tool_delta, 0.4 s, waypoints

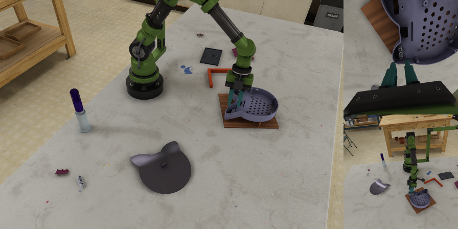R 255 721 800, -5 98 -19, 96 0 -27, 24. Camera 811, 1 70 71, 100 -1 0

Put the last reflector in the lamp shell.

R417420511508502552495
